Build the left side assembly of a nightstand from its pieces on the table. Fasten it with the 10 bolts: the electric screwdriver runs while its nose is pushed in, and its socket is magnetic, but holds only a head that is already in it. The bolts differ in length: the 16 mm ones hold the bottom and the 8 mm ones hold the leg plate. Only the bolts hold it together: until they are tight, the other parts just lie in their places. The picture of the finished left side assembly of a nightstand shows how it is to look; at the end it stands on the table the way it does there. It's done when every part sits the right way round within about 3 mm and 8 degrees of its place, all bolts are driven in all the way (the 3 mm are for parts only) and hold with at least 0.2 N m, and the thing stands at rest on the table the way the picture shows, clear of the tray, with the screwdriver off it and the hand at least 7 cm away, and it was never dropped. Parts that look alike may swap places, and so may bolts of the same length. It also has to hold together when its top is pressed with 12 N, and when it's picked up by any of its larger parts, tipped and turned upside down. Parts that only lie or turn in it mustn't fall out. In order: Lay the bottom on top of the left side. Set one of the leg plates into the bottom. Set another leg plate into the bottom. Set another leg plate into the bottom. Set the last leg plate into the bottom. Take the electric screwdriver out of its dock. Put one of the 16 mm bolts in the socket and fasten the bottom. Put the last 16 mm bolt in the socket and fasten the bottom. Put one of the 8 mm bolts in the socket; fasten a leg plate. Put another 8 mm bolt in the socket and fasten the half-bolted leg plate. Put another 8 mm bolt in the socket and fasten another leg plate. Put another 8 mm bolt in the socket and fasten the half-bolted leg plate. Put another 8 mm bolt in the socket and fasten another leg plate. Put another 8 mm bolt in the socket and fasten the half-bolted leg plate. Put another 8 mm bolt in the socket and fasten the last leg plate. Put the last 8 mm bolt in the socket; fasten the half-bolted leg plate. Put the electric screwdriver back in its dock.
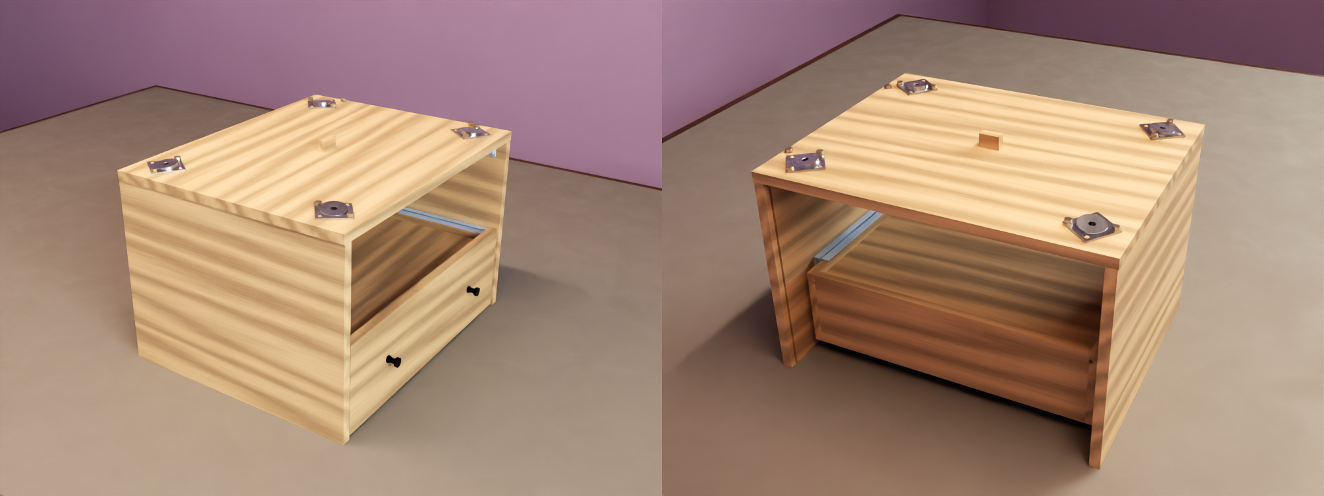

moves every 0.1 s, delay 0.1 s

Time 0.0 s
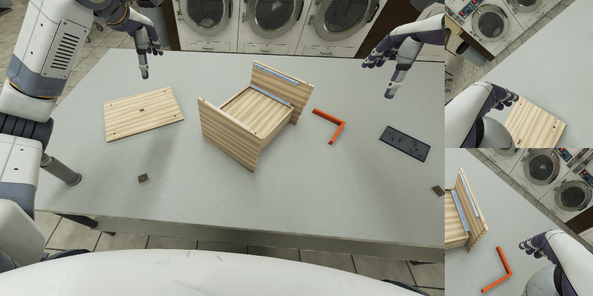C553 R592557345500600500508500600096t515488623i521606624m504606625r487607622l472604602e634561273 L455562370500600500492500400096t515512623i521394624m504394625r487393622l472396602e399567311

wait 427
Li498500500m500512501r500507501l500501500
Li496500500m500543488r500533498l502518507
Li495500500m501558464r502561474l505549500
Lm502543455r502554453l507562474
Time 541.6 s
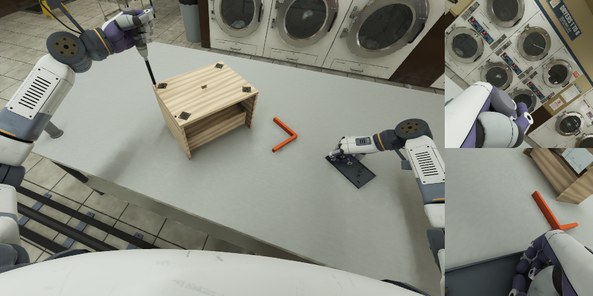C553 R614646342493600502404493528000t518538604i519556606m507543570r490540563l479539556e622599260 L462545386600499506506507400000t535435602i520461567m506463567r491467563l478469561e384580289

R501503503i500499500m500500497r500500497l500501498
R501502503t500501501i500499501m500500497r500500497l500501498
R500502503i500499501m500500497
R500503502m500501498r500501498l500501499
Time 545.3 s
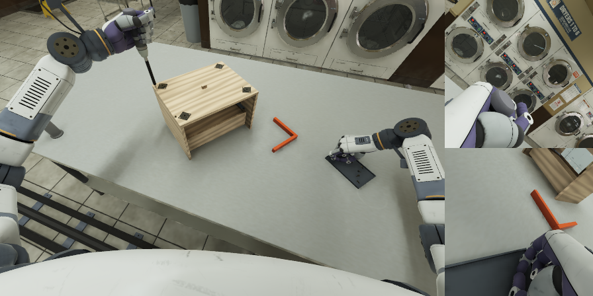C553 R614646344493600502404493528000t518540604i519554606m507544564r490542557l478541551e620600263 L462545386600499506506508400000t535435602i520461567m505463567r491467563l478469561e384580290

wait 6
Lm500492490l501491488
hold
hold
hold
Li502493489l500492488
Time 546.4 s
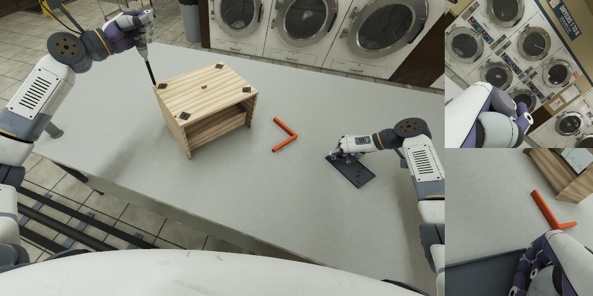C553 R614646344493600502404493528000t518540604i519554606m507544564r490542557l478541551e620600263 L462545386600499506506508400000t535435602i521461567m505462567r491467563l479469561e384580290

Ll499489487
Lt498496498
Li501493489r498489490
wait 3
Ll499490487
R500502500 L501501500
L501502500t499495497m501492490
R500501500i500498500 L500503500r499489491
R500499500 L500503500
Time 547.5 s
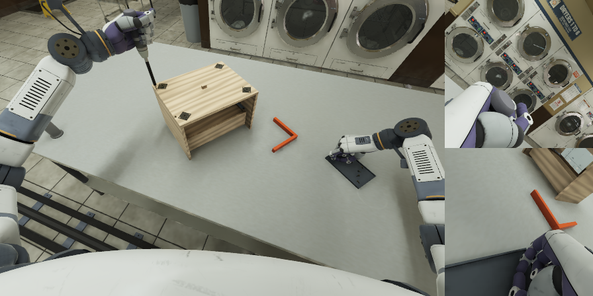C553 R614646344493600502404493528000t518541604i519554606m507544564r490542557l478541551e620600262 L462546385600499506506507400000t534435602i520461567m506463567r490467563l478469561e384581289

R500496500 L501503500
R500494500 L501503500m500492490
R500491500t500503499 L500502499i500493489
R500491500 L499502499
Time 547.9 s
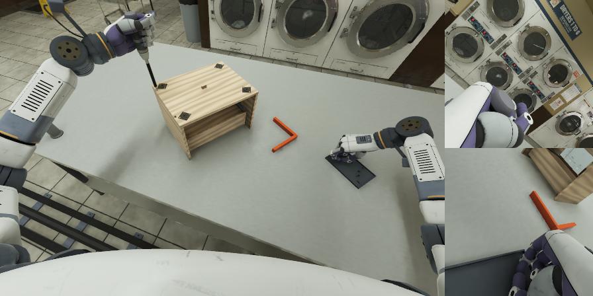C553 R614644343493600502404493528000t518540605i519554607m507544564r490542557l478541551e620600262 L462547385600499506506508400000t535435602i520461567m506462567r491467563l478469561e384581289

R500492500i501497499 L500504500
R500494500 L500504500m499492490
R500496500 Li501493489
R500498500 L500499499
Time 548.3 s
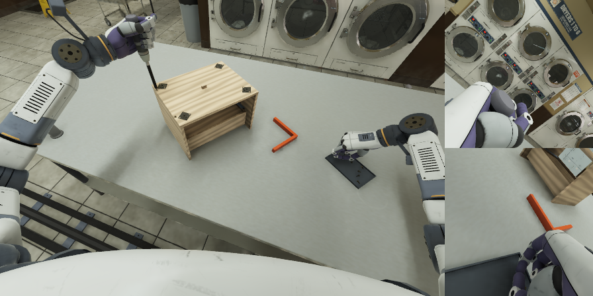C553 R614641344493600502404493528000t518541605i520554607m507544564r490542557l478541551e621599262 L462549385600499506506507400000t534435602i520461567m505462567r491467563l478469561e384582288

R500499500
hold
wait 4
L500500500
L500502500t500496496m500492490
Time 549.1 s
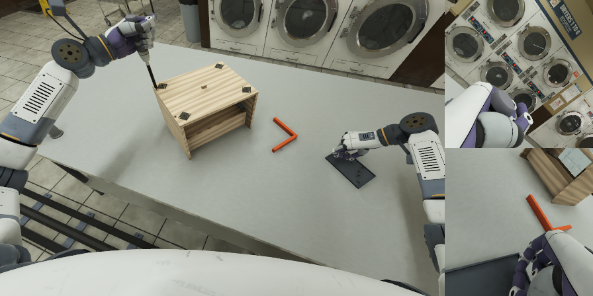C553 R614641344493600502404493528000t518541605i520554607m507544564r490542557l478541551e621599262 L462548385600499505506508400000t534435602i520461567m505462567r491467563l478469561e384582288

L500504500
L500506500
L500507500
L500509500t499496498
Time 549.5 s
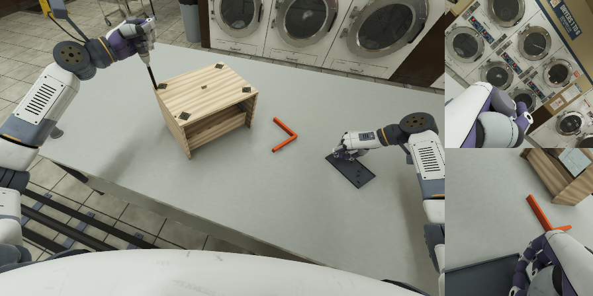C553 R614641344493600502404493528000t518541605i520554607m507544564r490542557l478541551e621599262 L462550385600499506506508400000t535434601i520461567m505463567r491467563l478469561e384583288

L500510500499500500500i501493489
L500510501
Lt499496498
hold
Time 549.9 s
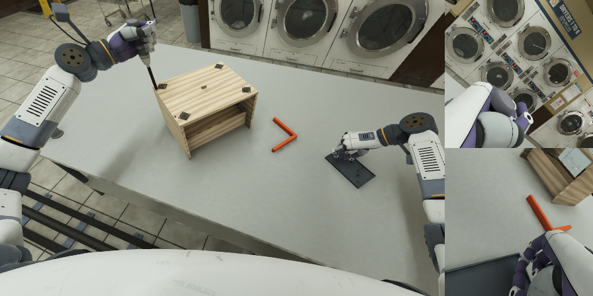C553 R614641344493600502404493528000t518541605i520554607m507544564r490542557l478541551e621599263 L462551385600500506506509401000t535434601i520461567m505462567r491467563l479469561e384584288

hold
L499508502
hold
hold
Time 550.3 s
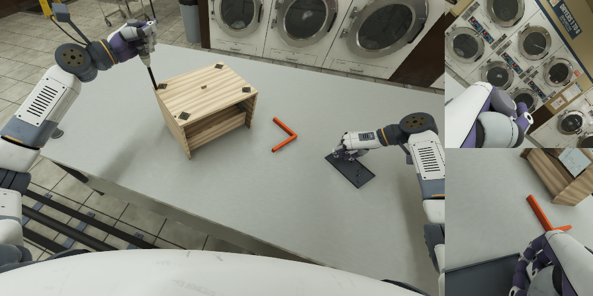C553 R614641344493600502404493528000t518541605i520554607m507544564r490542557l478541551e621599263 L462551385600500506506509401000t535435602i520461567m505462567r491467563l479469561e384584288

L499508502
hold
L500508502
hold
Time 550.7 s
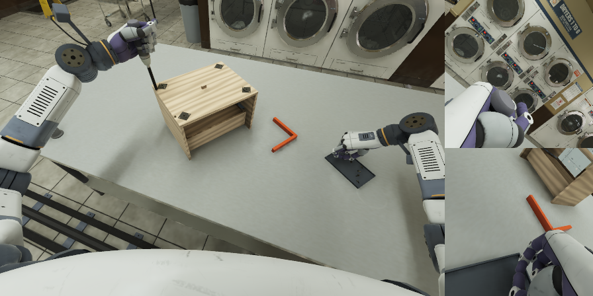C553 R614641344493600502404493528000t518541605i520554607m507544564r490542557l478541551e621599263 L462551386600500506506508401000t535435602i520461567m505462567r491467563l479469561e384584288

L499509501m500492490
hold
hold
hold
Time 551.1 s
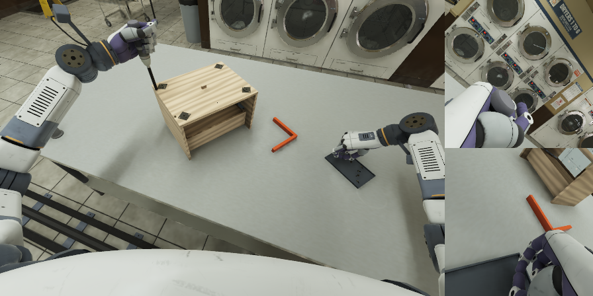C553 R614641344493600502404493528000t518541605i520554607m507544564r490542557l478541551e621599263 L462551385600500506506509401000t535435602i520461567m506462567r491467563l479469561e384584288

hold
hold
hold
L499508502
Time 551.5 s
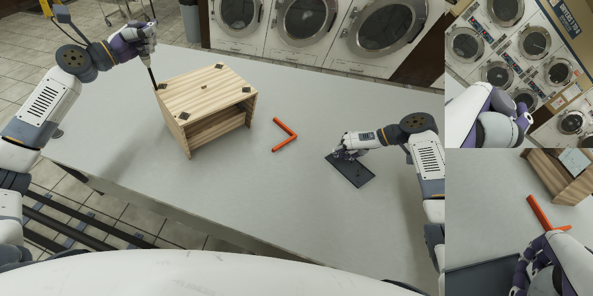C553 R614641344493600502404493528000t518541605i520554607m507544564r490542557l478541551e621599263 L462552385600500506506509401000t535435602i520461567m506462567r491467563l479469561e384584288

hold
L499509502
hold
hold
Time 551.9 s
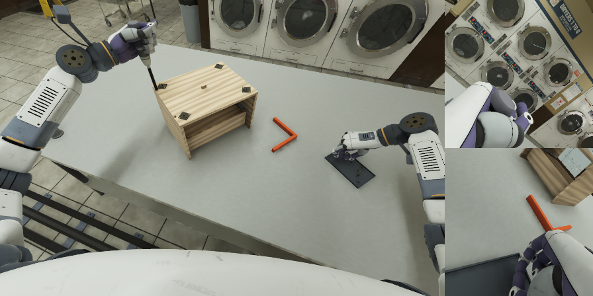C553 R614641344493600502404493528000t518541605i520554607m507544564r490542557l478541551e621599263 L462552385600500506506509401000t535435602i520461567m506462567r491467563l479469561e384584288

Lt498496498
hold
hold
Li501492490
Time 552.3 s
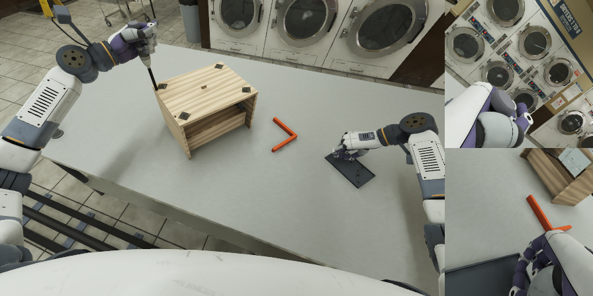C553 R614641344493600502404493528000t518541605i520554607m507544564r490542557l478541551e621599263 L462552386600500506506508401000t534435602i520461567m506462567r491467563l479469561e384584288

Rt501503499 L499509502
Lt499496497
hold
hold
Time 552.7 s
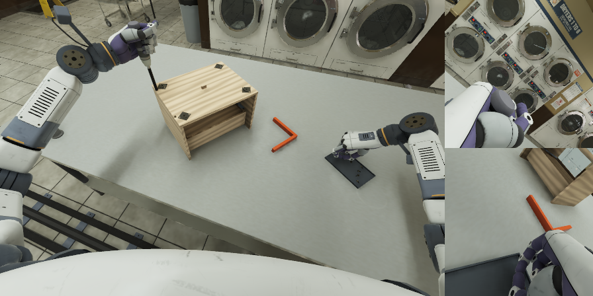C553 R614641344493600502404493528000t518541605i520554607m507544564r490542557l478541551e621599263 L462552386600500506506508401000t534435602i520461567m506462567r491467563l479469561e384585288

L499509501
hold
hold
hold
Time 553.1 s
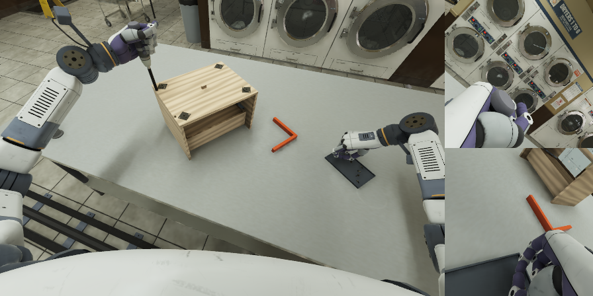C553 R614641344493600502404493528000t518541605i520554607m507544564r490542557l478541551e621599263 L462552385600500506506509401000t534435602i520461567m506462567r491467563l479469561e384585288

Li501493489
Lr499489490
hold
L499509502
